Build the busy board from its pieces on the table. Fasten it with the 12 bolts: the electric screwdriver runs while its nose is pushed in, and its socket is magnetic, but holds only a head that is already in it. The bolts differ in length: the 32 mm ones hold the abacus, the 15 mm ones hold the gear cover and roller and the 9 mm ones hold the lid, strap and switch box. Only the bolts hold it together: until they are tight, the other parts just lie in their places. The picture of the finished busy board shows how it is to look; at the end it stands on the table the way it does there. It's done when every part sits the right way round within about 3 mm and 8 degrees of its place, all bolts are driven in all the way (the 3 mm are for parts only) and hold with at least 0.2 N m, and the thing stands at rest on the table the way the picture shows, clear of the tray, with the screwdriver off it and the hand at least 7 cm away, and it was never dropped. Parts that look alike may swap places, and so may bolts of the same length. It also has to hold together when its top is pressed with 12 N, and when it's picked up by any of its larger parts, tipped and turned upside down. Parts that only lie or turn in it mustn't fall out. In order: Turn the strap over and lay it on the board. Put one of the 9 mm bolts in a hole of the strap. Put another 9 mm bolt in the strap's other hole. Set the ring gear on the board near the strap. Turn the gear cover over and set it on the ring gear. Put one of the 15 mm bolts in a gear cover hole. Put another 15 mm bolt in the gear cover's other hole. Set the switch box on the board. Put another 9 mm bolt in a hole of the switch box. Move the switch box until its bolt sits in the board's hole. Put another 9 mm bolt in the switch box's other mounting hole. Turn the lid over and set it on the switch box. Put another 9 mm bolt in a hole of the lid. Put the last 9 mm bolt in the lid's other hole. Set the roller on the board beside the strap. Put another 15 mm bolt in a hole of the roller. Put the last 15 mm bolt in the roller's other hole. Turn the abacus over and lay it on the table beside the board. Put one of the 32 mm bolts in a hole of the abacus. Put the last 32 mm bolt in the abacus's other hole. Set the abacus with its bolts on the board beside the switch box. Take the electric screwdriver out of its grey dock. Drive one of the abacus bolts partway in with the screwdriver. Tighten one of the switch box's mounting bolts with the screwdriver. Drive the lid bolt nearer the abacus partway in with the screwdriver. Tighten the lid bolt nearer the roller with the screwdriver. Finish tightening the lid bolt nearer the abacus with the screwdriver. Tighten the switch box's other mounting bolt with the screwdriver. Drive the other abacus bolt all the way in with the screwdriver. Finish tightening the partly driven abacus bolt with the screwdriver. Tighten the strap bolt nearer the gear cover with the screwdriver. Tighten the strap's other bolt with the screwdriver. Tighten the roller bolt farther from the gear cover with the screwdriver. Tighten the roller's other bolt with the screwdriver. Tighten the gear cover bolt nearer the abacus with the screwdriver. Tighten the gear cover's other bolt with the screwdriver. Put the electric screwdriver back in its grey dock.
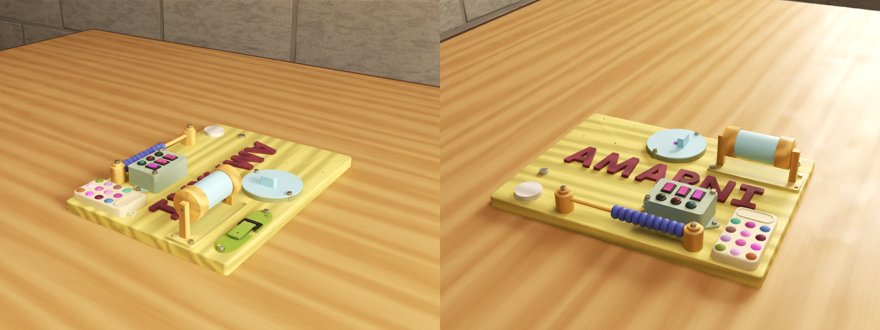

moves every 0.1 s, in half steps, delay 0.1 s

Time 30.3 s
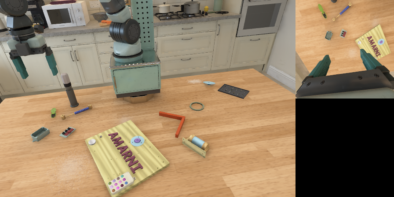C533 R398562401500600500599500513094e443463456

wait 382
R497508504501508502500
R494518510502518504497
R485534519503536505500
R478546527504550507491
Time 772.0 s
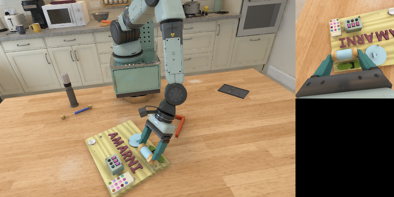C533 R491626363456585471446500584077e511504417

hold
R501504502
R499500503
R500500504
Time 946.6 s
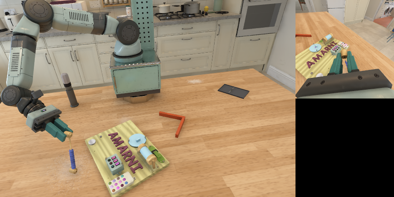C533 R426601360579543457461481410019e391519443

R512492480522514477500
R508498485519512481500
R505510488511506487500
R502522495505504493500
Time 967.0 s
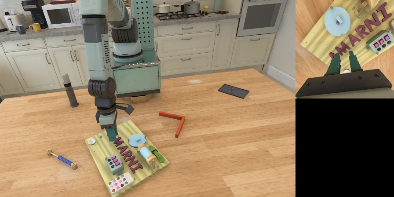C533 R461629389502600498505497400030e462492412

R607500541490484485500
R606498539489484483496
R604498540489484479500
R604500543492484477500
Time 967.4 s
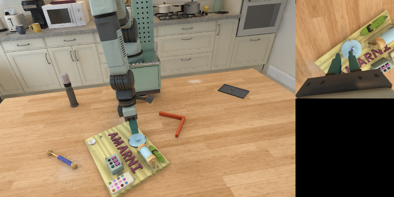C533 R483629397514599491516489402026e462491413

R601500546494484476500
R605498549496482475500
R604498547498482474503e489532479
R606500548500482473500
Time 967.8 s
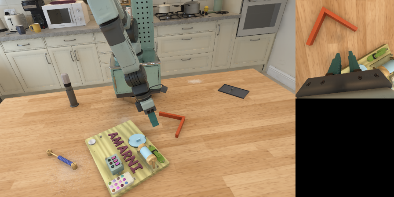C533 R504629407531594491526482405026e459496410

R606502548502482474500
R605500549505482475496
R605500549507480474500
R601500546508480476500
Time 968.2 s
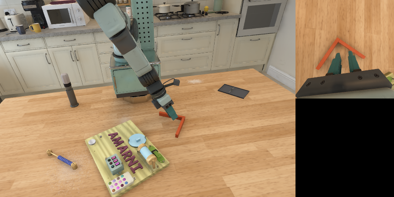C533 R526629417548587498535479409025e460506404

R603502546509482477500
R601506546512484480500
R604506547512482480500
R601506546513482482500
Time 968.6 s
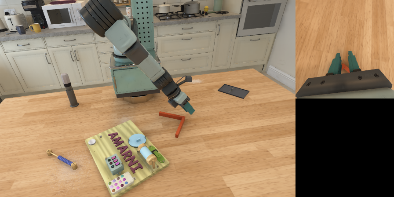C533 R547630426560579511543480412025e466519398

R601504551514482484500
R598502557515484485500
R593500562515484485500
R591500565516484487500
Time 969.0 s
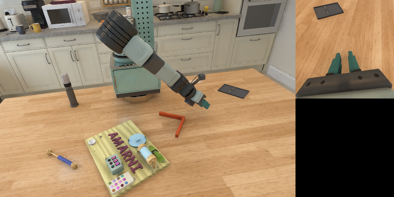C533 R567630438566571527552484416025e476532396

R591502565515484490500
R587502563515486490500
R587502567515486490500
R586502570516486492500
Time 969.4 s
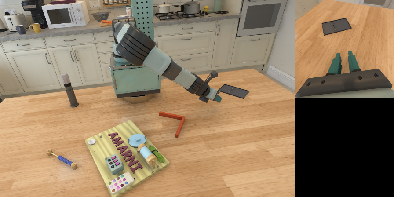C533 R585631451567562541559489420025e490543397

R585504575515486494500
R581506577515486494500
R577502582515486494500
R572500582515486494500
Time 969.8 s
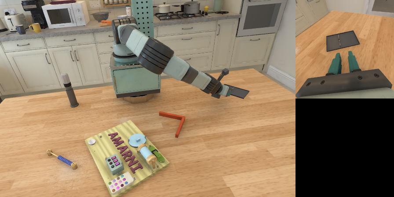C533 R602632467564554555567495426025e506554403

R564496579513488495500
R553496572512490496500
R539502554508492498500
R521514527504496500500
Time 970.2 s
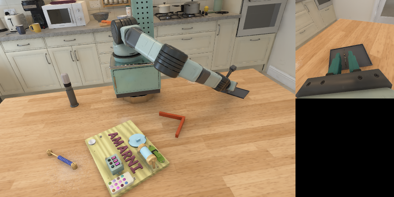C533 R614631482560548564573499432025e518560410

R509516509
R502508504
hold
hold
